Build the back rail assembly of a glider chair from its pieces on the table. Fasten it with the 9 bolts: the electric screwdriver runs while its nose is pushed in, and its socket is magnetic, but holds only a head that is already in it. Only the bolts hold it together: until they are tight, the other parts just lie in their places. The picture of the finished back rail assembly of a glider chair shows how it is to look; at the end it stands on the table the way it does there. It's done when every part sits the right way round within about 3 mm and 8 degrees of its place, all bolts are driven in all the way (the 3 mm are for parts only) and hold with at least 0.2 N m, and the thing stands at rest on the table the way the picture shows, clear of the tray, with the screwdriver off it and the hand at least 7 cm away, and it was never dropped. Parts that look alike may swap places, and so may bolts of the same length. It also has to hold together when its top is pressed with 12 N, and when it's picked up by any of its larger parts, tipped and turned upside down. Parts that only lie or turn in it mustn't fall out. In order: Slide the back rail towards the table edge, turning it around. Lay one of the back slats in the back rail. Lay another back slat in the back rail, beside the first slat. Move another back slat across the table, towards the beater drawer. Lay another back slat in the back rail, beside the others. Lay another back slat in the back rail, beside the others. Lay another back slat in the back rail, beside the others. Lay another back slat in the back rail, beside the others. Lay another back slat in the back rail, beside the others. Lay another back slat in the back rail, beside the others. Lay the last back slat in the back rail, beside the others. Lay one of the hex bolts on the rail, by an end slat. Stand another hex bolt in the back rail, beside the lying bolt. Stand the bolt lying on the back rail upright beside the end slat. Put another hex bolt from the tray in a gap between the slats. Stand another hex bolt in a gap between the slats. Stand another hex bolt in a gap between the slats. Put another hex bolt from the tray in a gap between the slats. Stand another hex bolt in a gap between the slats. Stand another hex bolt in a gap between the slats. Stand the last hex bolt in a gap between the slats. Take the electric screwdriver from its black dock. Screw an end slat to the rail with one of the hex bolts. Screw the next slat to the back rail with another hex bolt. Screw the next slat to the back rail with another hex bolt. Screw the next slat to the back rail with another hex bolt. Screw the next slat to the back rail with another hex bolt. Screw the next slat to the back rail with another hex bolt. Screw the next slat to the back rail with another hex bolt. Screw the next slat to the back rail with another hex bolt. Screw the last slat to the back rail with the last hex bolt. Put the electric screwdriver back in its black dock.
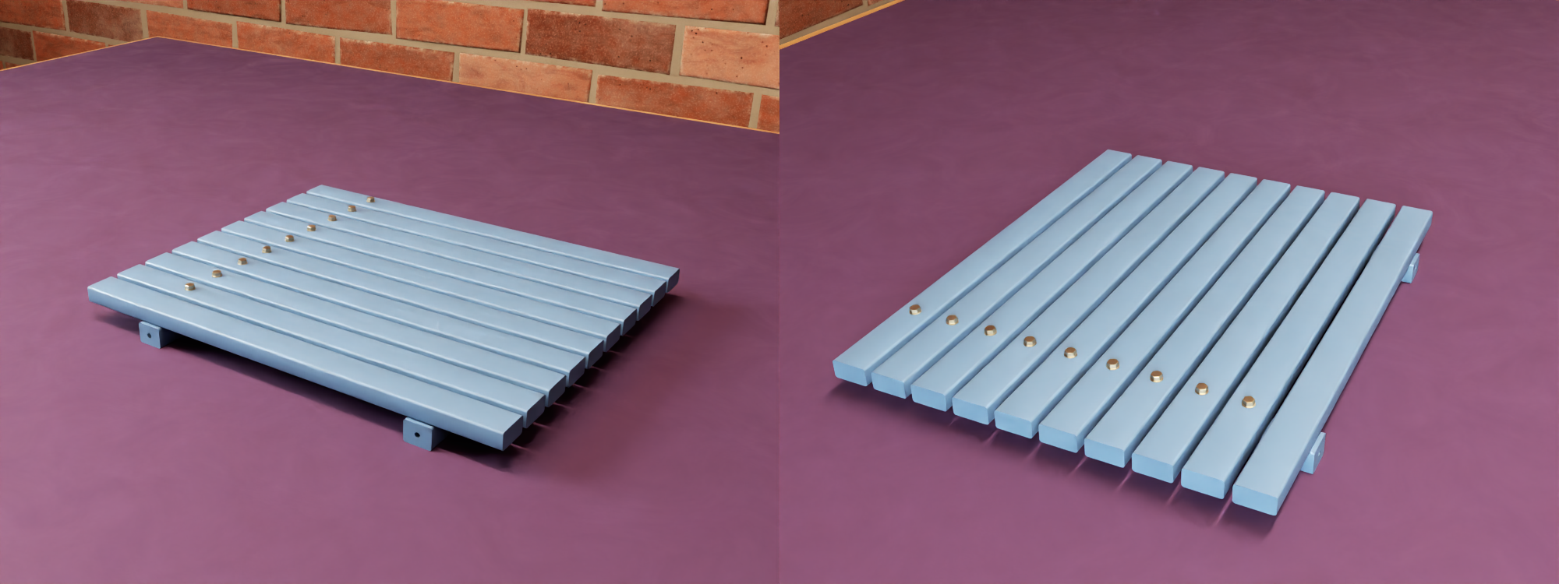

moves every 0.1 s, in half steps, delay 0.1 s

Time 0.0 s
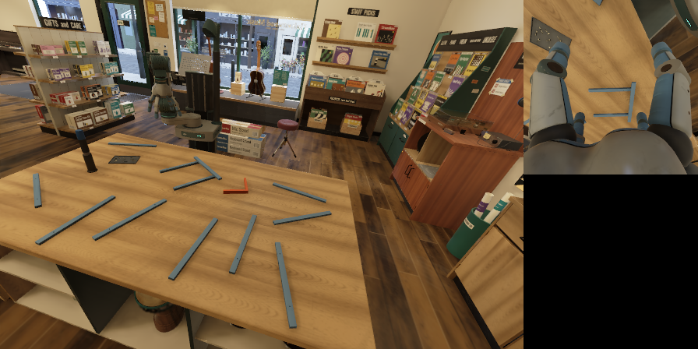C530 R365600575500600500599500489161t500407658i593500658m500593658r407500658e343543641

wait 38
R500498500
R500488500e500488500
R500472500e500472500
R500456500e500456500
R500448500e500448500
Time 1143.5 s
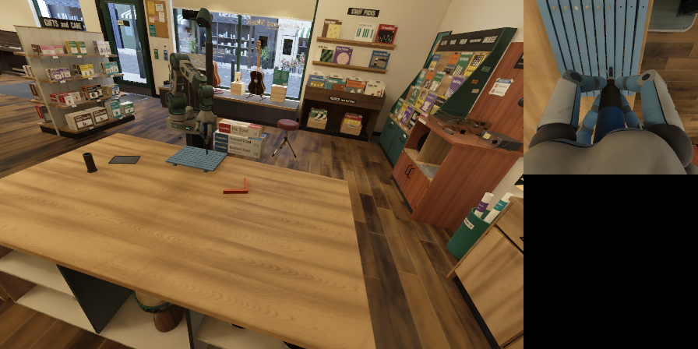C530 R428631575498600502585500552025t500477655i523500655m500522656r479500656e381536618

R508498498t499516492i475498485m493477487r528498483
Rt499516492i475498485m493477487r528498483
Rt499516492i475498485m493477487r527498483
Rt499516492i475498485m493477487r527498483
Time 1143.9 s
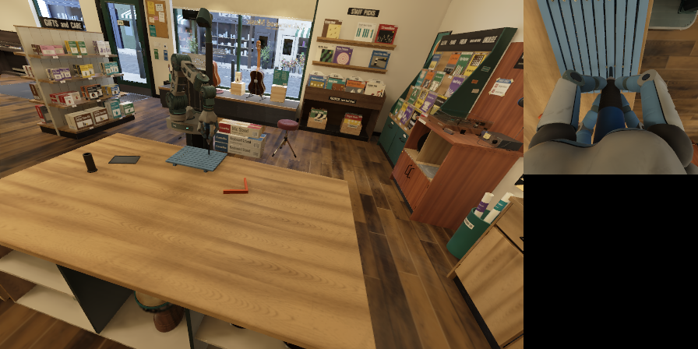C530 R429631574499600502585500552025t500477655i523500655m500522656r479500656e381536618

Rt499516492i475498485m493477487r528498483
Rt499516492i475498485m493477487r528498483
Rt499516492i475498485m493477487r528498483
Rt499516492i474498485m493477487r527498483
Rt499516492i474498485m493477487r527498483
Rt499516492i475498485m493477487r528498483
Rt499516492i475498485m493477487r528498483
Rt499516492i474498484m493477487r528498483
Rt499516492i474498484m493477487r527498483
Rt499516492i474498484m493477487r527498483
Rt499516492i475498484m493477487r528498483
Rt499515492i475498485m493477487r528498483
Rt499515492i475498485m493477487r528498483
Rt499516492i474498485m493477487r528498483
Rt499516492i474498485m493477487r528498483
Rt499516492i474498484m493477487r527498483
Rt499516492i474498484m493477487r527498483
Rt499515492i475498485m493477487r528498483
Rt499515492i475498485m493477487r528498483
Rt499516492i474498485m493477487r528498483
Rt499516493i474498485m493477487r528498483
Rt499516492i474498484m493477487r528498483
Rt499516492i474498485m493477487r528498483
Rt499516492i474498485m493477487r528498483
Rt499516492i474498485m493477487r528498483
Rt499516492i474498485m493477487r528498483
R499500496t499516492i474498485m493477487r528498483
R497502488t499516492i474498485m493477487r528498483
R496502485t499516492i474498485m493477487r528498483
R497504486t499516492i474498485m493477487r528498483
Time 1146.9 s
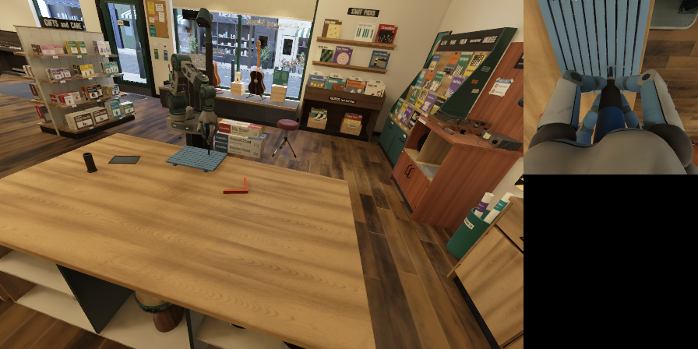C530 R429631573499600502585500552025t500477656i523500655m500522656r479500656e382536617

R498504490t499516492i474498485m493477487r528498483
R499502494t499516492i474498485m493477487r528498483
R500502498t499516492i474498485m493477487r528498483
R498502500t499516492i474498485m493477487r528498483
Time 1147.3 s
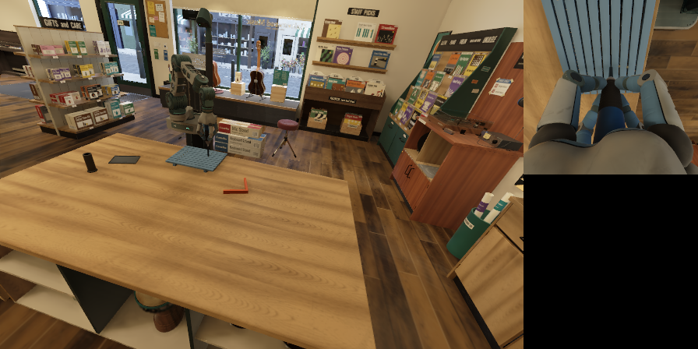C530 R429632571499600502585500552025t500477656i523500655m500522656r479500656e382537616

R499504502t499516492i474498485m493477487r528498483
R500504502t499516492i474498485m493477487r528498483
R500504500t499516492i474498485m493477487r528498483
R500508500t499516492i474498485m493477487r527498483
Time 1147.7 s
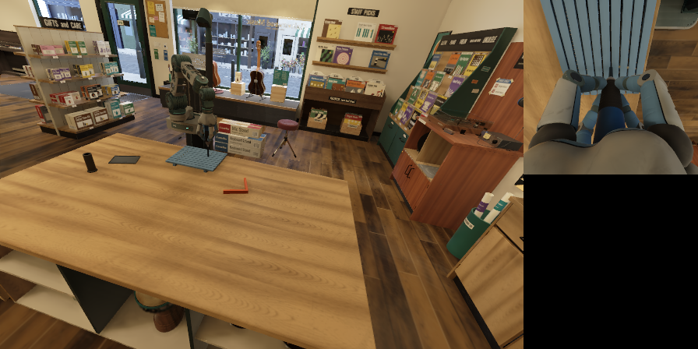C530 R428633571499600502585500552025t500477656i523500655m500522656r479500656e383537616

R500512500t499516492i474498485m493477487r527498483
R500514500t499516492i474498485m493477487r528498483
R498512499t499516492i474498485m493477487r528498483
Rt499516493i474498485m493477488r527498484
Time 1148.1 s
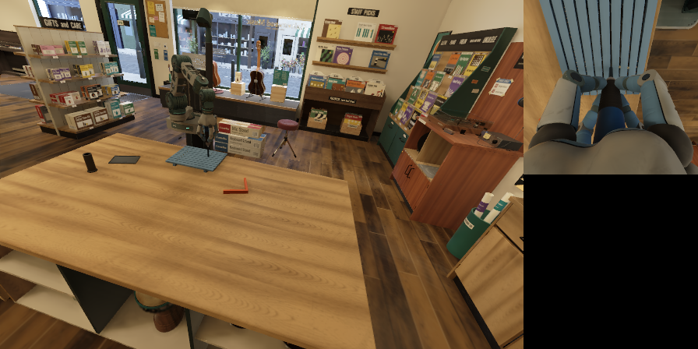C530 R429634571499600501585500552025t500477656i523500655m500522656r479500656e383537615

Rt499515492i474498485m493477487r527498484
Rt499515492i474498485m493477487r527498484
Rt499515492i474498484m493477487r527498483
Rt499515493i474498485m493477488r527498484
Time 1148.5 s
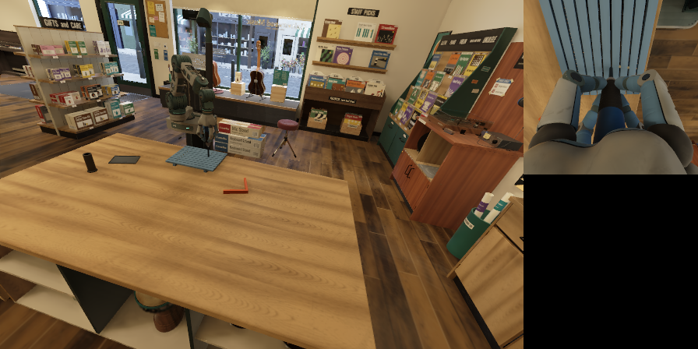C530 R429635571500600502585500553025t500478655i523500655m500522656r479500656e383537615

Rt499515493i475498485m493477488r527498484
Rt499515493i475498485m493477488r527498484
Rt499515492i474498485m493477487r527498483
Rt499515492i474498485m493477487r527498483
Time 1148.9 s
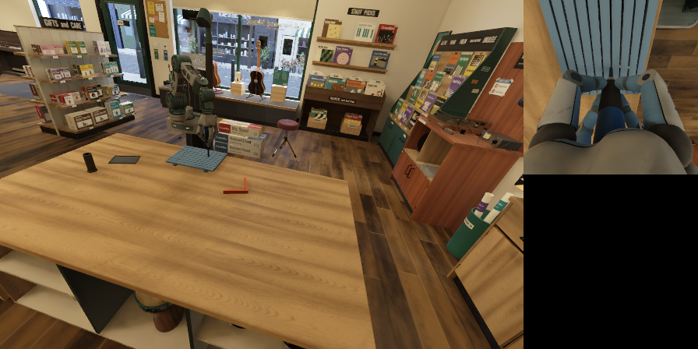C530 R429635571500600502585499553025t500478656i523500655m500522656r479500656e383537615

Rt499515492i474498485m493477487r527498483
R498502500t499515493i474498485m493477487r527498484
R498492500t499515493i474498485m493477487r527498484
R498482500t499515493i474498485m493477487r527498484
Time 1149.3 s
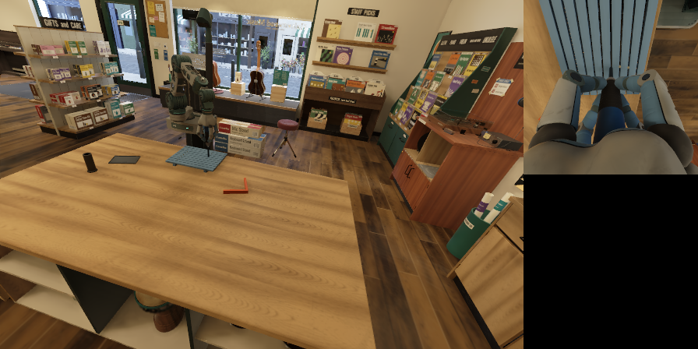C530 R429634571500600502585499553025t500478655i523500655m500522656r479500656e383537615

R498474500t499515492i474498485m493477487r528498483
R497466503t499516492i474498485m493477487r529498482
R489466505t499516492i474498484m493477487r528498482
R467476517t499516492i474498485m493477487r528498483
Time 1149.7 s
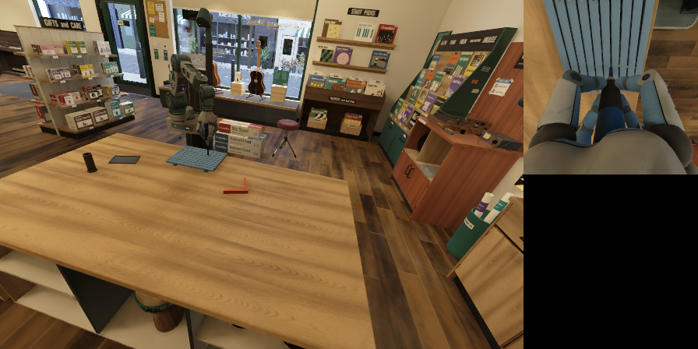C530 R428630571499600502585500552026t500477656i523500655m500522656r479500656e381536617

R440490532t499515492i474498485m493477487r528498483
R418498544498500500500t499515492i474498485m493477487r528498483
R411498548t499516492i474498485m493477487r528498483
R411498548t499515492i474498485m493477487r528498483
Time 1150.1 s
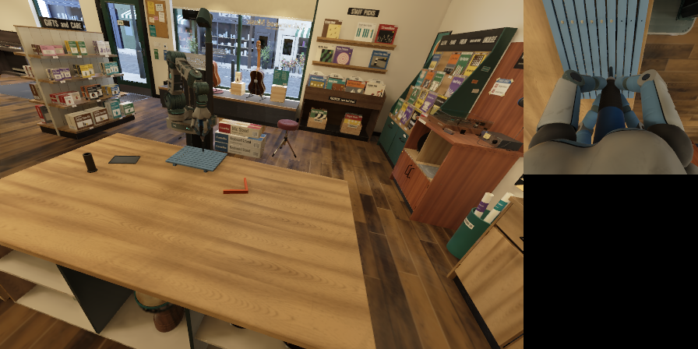C530 R417627577499600501585500552026t500477656i523500655m500522656r479500656e371533624

R412496545t499515492i474498485m493477487r528498483
R425498538t499515493i474498485m493477487r528498483
R445502528500500500500t499515493i474498485m493477487r528498483
R471504516t499515492i474498485m493477487r528498483
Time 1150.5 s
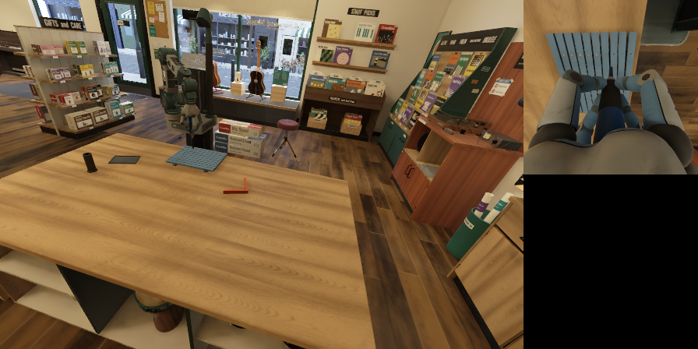C530 R397627587499600500585501552026t500477656i523500655m500522656r479500656e353531636

R491504504t499516492i474498485m493477487r528498483
Rt499516492i474498485m493477487r528498483
R501500498t499515492i474498485m493477487r528498483
Rt499515492i474498485m493477487r528498483
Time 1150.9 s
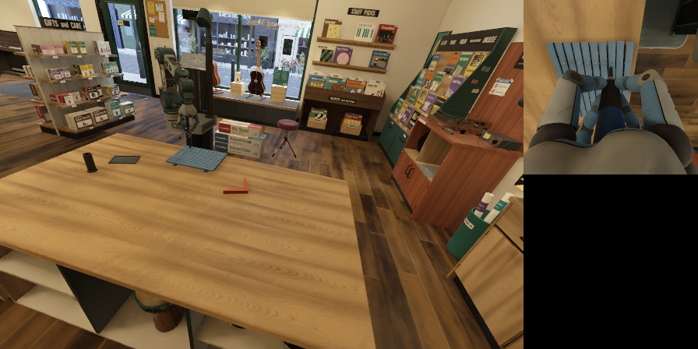C530 R395628588499600500585501552026t500477656i523500655m500522656r479500656e352531636

Rt499515492i474498485m493477487r528498483
Rt499515493i474498485m493477487r528498483
Rt499515493i474498485m493477487r528498483
Rt499515493i474498485m493477487r528498483
Rt499515492i474498485m493477487r528498483
Rt499515492i474498485m493477487r528498483
Rt499515492i474498485m493477487r528498483
Rt499515493i474498485m493477487r528498483
Rt499515493i474498485m493477487r528498483
Rt499515493i474498485m493477487r528498483
Rt499515492i474498485m493477487r528498483
Rt499515492i474498485m493477487r528498483
Rt499515492i474498485m493477487r528498483
Rt499515493i474498485m493477487r528498483
Rt499515493i474498485m493477487r528498483
Rt499515493i474498485m493477487r528498483
Rt499515492i474498485m493477487r528498483
R497498503t499515492i474498485m493477487r528498483
R489496507t499515493i474498485m493477487r528498483
R485496508t499515493i474498485m493477487r528498483
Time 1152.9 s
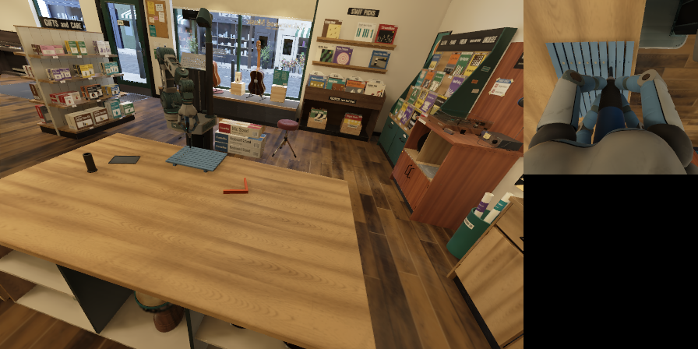C530 R395628588499600500585501552026t500477656i523500655m500522656r479500656e352531636

R487498507t499515493i474498485m493477487r528498483
R491502504t499515493i474498485m493477487r528498483
Rt499515492i474498485m493477487r528498483
R500500500t499515492i474498485m493477487r528498483
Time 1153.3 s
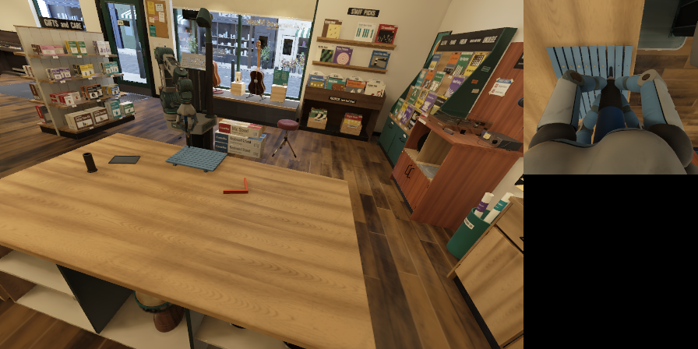C530 R392628590499600500585501552026t500477656i523500655m500522656r479500656e350531638

R500500500t499515493i474498485m493477487r528498483
R500502500t499515493i474498485m493477487r528498483
R500502500t499515493i474498485m493477487r528498483
Rt499515493i474498485m493477487r528498483
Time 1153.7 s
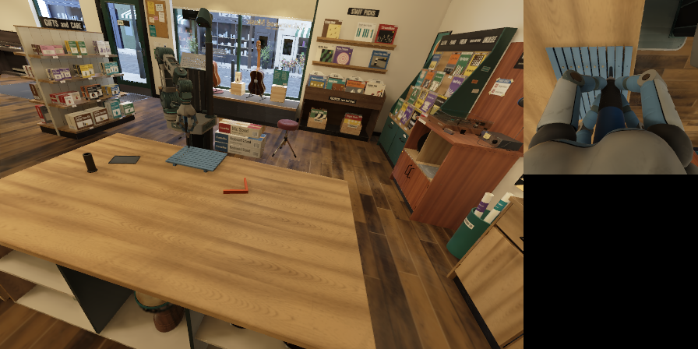C530 R392629590499600500585501552026t500477656i523500655m500522656r479500656e350531638

R500502502t499515493i474498485m493477487r528498483
R500504502t499515492i474498485m493477487r528498483
R500504500t499515492i474498485m493477487r528498483
R500502500t499515492i474498485m493477487r528498483
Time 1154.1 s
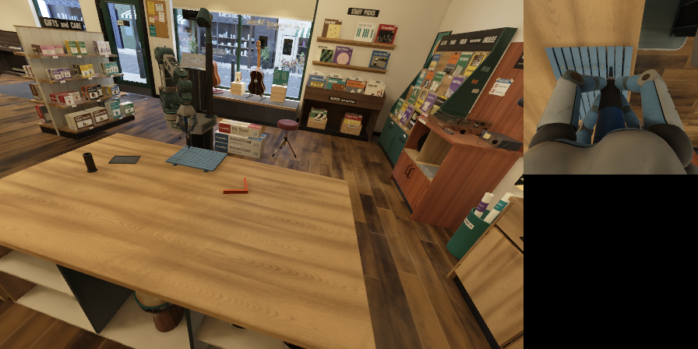C530 R393630590499600500585501552026t500477656i523500655m500522656r479500656e351531637

Rt499515493i474499485m493477487r528498483
Rt499515493i474499485m493477487r528498483
Rt499515493i474499485m493477487r528498483
Rt499515493i474499485m493477487r528498483
Rt499515493i474499485m493477487r528498483
Rt499515493i474499485m493477487r528498483
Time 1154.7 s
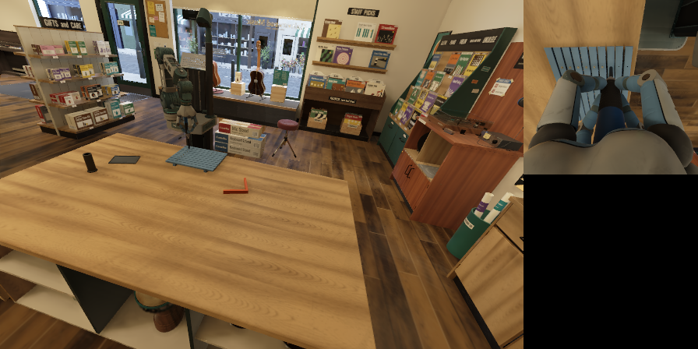C530 R393630590499600500585501552026t500477656i523500655m500522656r479500656e351531637

Rt499515493i474499485m493477487r528498483
Rt499515493i474499485m493477487r528498483
Rt499515492i474499485m493477487r528498483
Rt499515492i474499485m493477487r528498482
Rt499515493i474499485m493477487r528498483
Rt499515493i474499485m493477487r528498483
R500500500t499515493i474499485m493477487r528498483
R500504498t499515493i474499485m493477487r528498483
R500506498t499515493i474499485m493477487r528498483
R500506498t499515492i474499485m493477487r528498482
R500504500t499515492i474499485m493477487r528498482
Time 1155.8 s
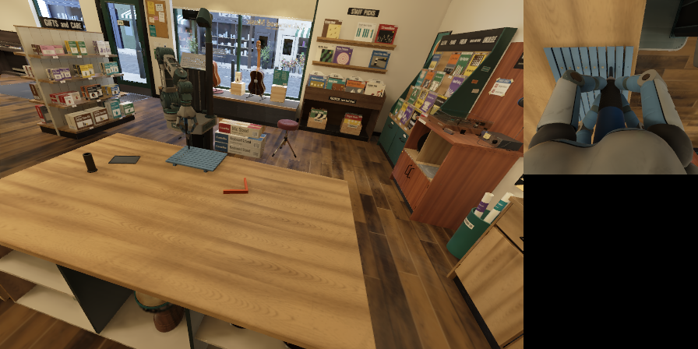C530 R393631589499600500585501552026t500477656i523500655m500522656r479500656e352531637

R498504500t499515493i474499485m493477487r528498483
R498506500t499515493i474499485m493477487r528498483
R500506500t499515493i474499485m493477487r528498483
R500506500t499515493i474499485m493477487r528499483
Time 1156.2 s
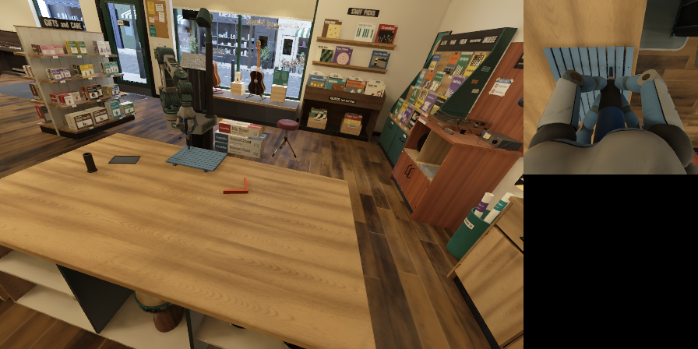C530 R392632589499600500585501552025t500477656i523500655m500522656r479500656e352531636

Rt499515493i474499485m493477487r528499483
R500506500t499515493i474499485m493477487r528499483
R500506500t499515493i474499485m493477487r528499483
R500506500t499515493i474499485m493477487r528499483
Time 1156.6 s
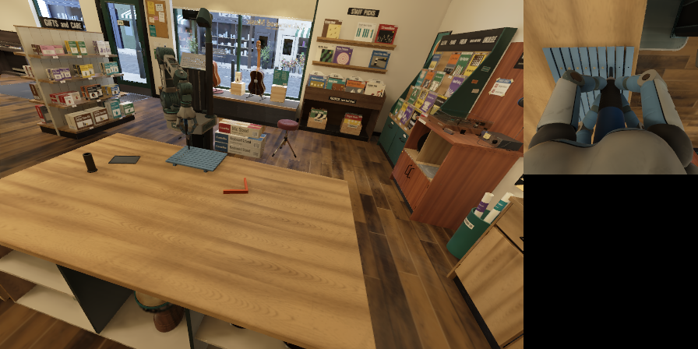C530 R393633589499600500585501552025t500477656i523500655m500522656r479500656e352531636

R500506500t499515493i474499485m493477487r528499483
Rt499515493i474499485m493477487r528499483
R498508500t499515493i474499485m493477487r528499483
Rt499515493i474499485m493477487r528499483
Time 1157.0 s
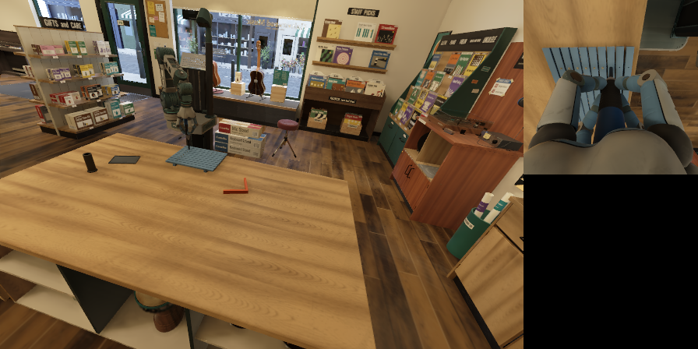C530 R393633589499600500585501552025t500477656i523500655m500522656r479500656e352531636

Rt499515492i474499485m493477487r528499483
Rt499515492i474499485m493477487r527499483
R500506500t499515493i474499485m493477487r527499483
Rt499515493i474499485m493477487r528499483
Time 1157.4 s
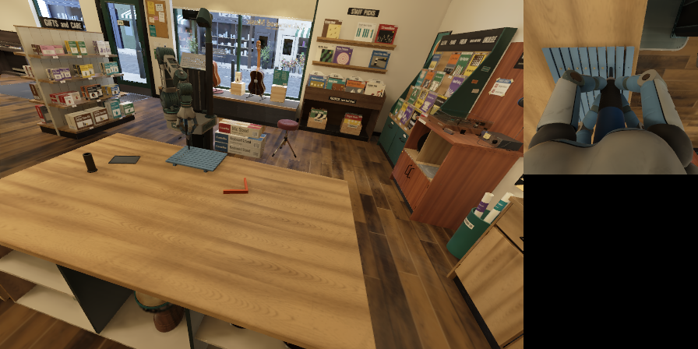C530 R392633589499600500585501552025t500478655i523500655m500522656r479500656e352531636

R500508500t499515493i474499485m493477487r528499483
Rt499515493i474499485m493477487r528499483
Rt499515493i474499485m493477487r527499483
Rt499515493i474499485m493477487r527499483
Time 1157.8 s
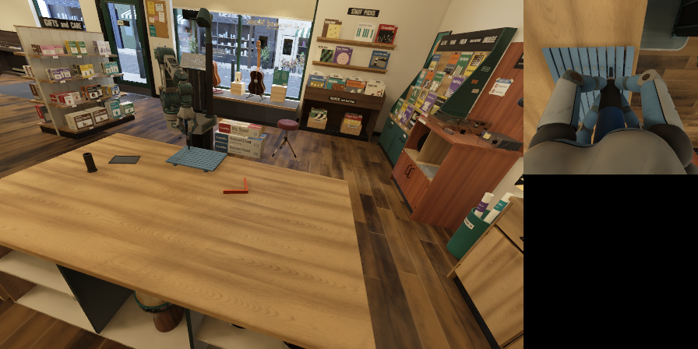C530 R393633589499600500585501552025t500477656i523500655m500522656r479500656e352531636

Rt499515493i474499485m493477487r528499483
Rt499515493i474499485m493477487r528499483
Rt499515493i474499485m493477487r528499483
R500508500t499515493i474499485m493477487r527499483
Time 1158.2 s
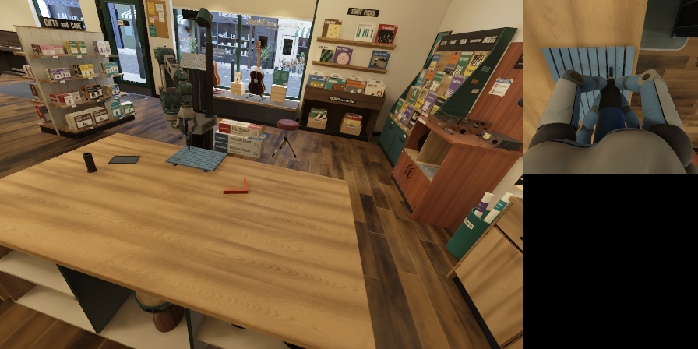C530 R393633589499600500585501552025t500477656i523500655m500522656r479500656e352531636

Rt499515493i474499485m493477487r527499483
Rt499515493i474499485m493477487r528499483
Rt499515493i474499485m493477487r528499483
Rt499515493i474499485m493477487r528499483
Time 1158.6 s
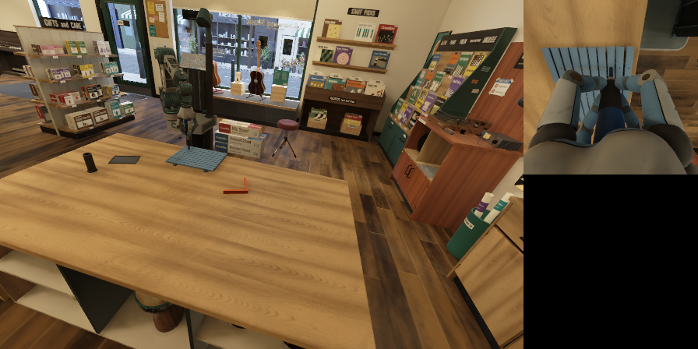C530 R393634589499600500585501552025t500477656i523500655m500522656r479500656e353531635

Rt499515492i474499484m493477487r527499483
Rt499515492i474499484m493477487r527499483
Rt499515493i474499485m493477487r528499483
Rt499515493i474499485m493477487r528499483
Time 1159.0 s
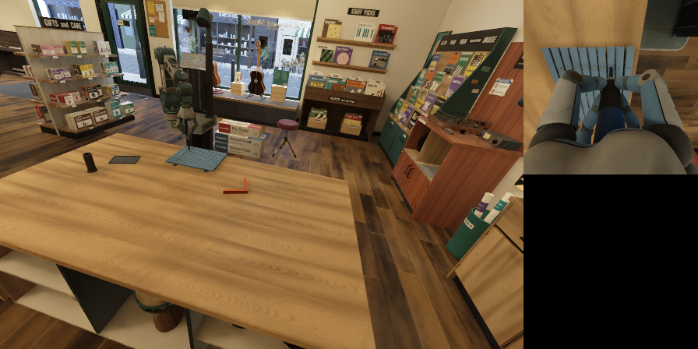C530 R393634589499600500585501552025t500477655i523500655m500522656r479500656e353531635

Rt499515493i474499485m493477487r527499483
Rt499515493i474499485m493477487r527499484
Rt499515493i474499485m493477487r528499483
Rt499515493i474499485m493477487r528499483
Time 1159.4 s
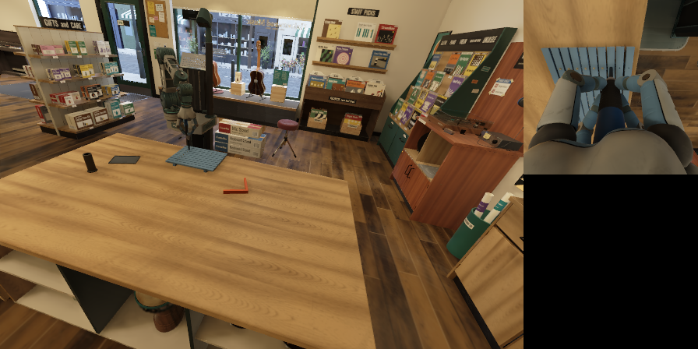C530 R393634589499600500585501552025t500477656i523500655m500522656r479500656e353531635

Rt499515493i474499485m493477487r528499483
Rt499515493i474499485m493477487r527499484
R500506500t499515493i474499485m493477487r527499484
R500508500t499515493i474499485m493477487r528499483
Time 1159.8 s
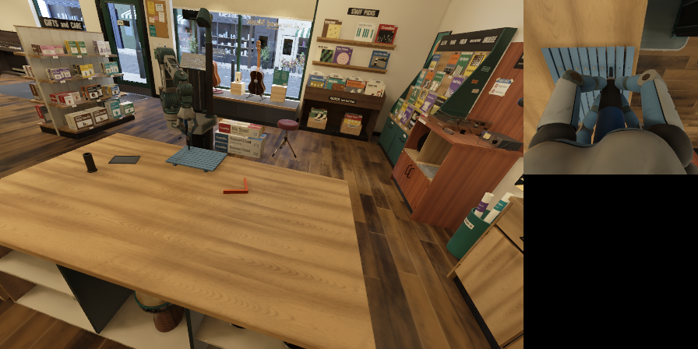C530 R393634589499600500585501552025t500477656i523500655m500522656r479500656e353531635

Rt499515493i474499485m493477487r528499483
Rt499515493i474499485m493477487r528499483
Rt499515493i474499485m493477487r527499483
Rt499515493i474499485m493477487r527499484
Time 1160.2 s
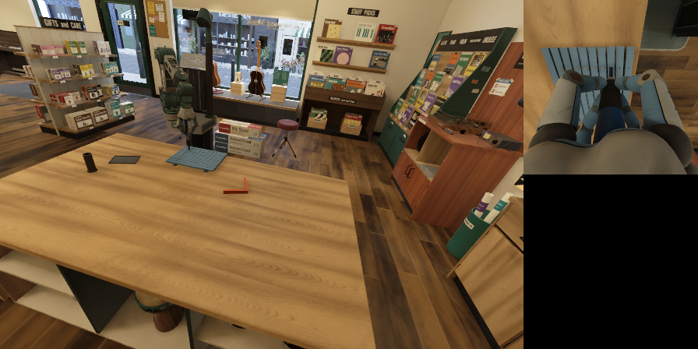C530 R393634589499600500585501552025t500477656i523500655m500522656r479500656e353531635

R498508500t499515493i474499485m493477487r528499483
Rt499515493i474499485m493477487r528499483
R500506500t499515493i474499485m493476487r527499484
Rt499515493i474499485m493476487r527499484
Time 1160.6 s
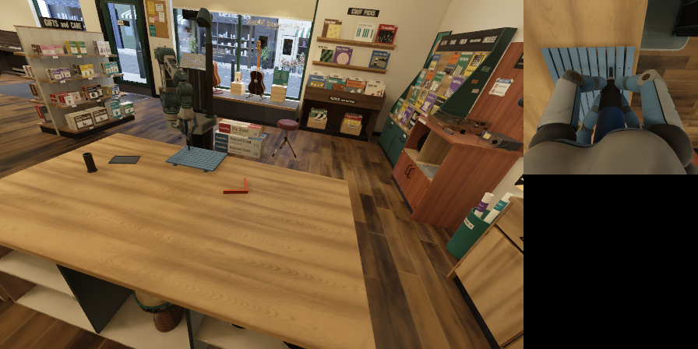C530 R393634589499600500585501552025t500477656i523500655m500522656r479500656e353531635

R500506500t499515493i474499485m493477487r528499483
Rt499515493i474499485m493477487r528499483
R500508500t499515493i474499485m493477487r528499483
Rt499515493i474499485m493476487r527499484
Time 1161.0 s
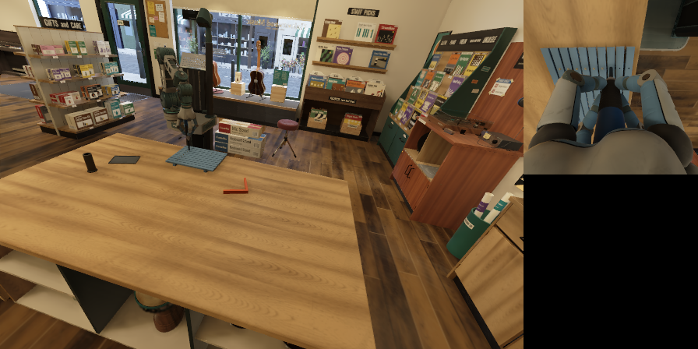C530 R393634589499600500585501552025t500477656i523500655m500522656r479500656e353531635

Rt499515493i474499485m493476487r527499484
Rt499515493i474499485m493477487r528499483
Rt499515493i474499485m493477487r527499484
R498508500t499515493i474499485m493476487r527499484
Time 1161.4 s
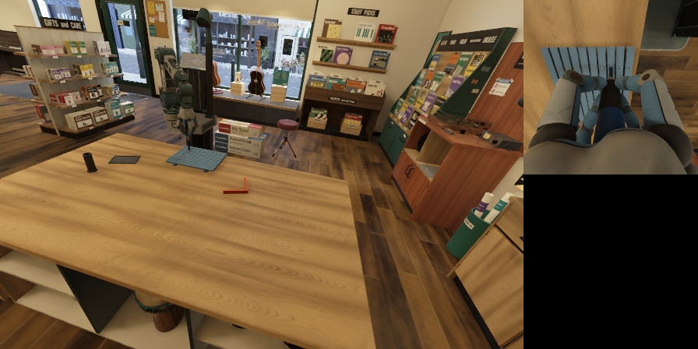C530 R393635589499600500585501553025t500477656i523500655m500522656r479500656e353531635

Rt499515493i474499485m493476487r527499483
Rt499515493i474499485m493476487r527499484
Rt499515493i474499485m493476487r527499484
Rt499515493i474499485m493476487r527499484
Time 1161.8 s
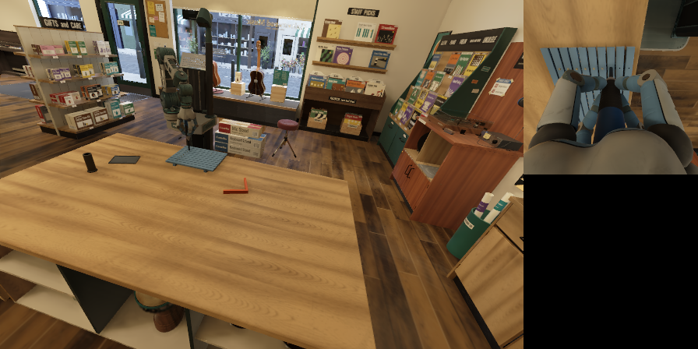C530 R393635589499600500585501552025t500477656i523500655m500522656r479500656e353531635

Rt499515493i474499485m493476487r527499484
Rt499515493i474499485m493476487r527499484
Rt499515493i474499485m493476487r527499484
Rt499515493i474499485m493476487r527499484
Rt499515493i474499485m493476487r527499484
Rt499515493i474499485m493476487r527499484
Rt499515493i474499485m493476487r527499484
Rt499515493i474499485m493476487r527499484
Rt499515493i474499485m493476487r527499484
Rt499515493i474499485m493476487r527499484
Rt499515493i474499485m493476487r527499484
Rt499515493i474499485m493476487r527499484
R500506500t499515493i474499485m493476487r527499484
R500504500t499515493i474499485m493476487r527499484
R498500500t499515493i474499485m493476487r528499483
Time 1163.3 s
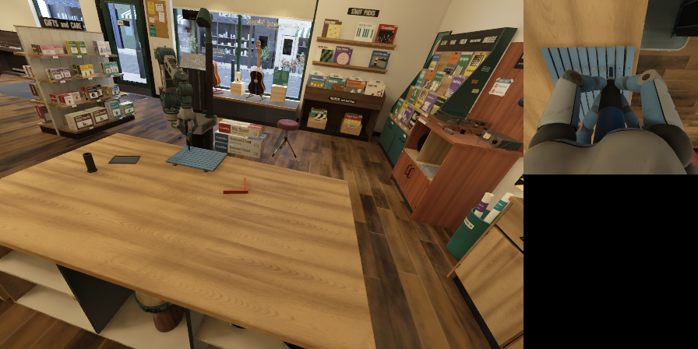C530 R393635589499600500585501552025t500477656i523500655m500522656r479500656e353531635

R498496500t499515493i474499485m493476487r528499483
R498492500t499515493i474499485m493476487r527499484
R498492500t499515493i474499485m493476487r527499484
R500490500t499515493i474499485m493476487r529499483
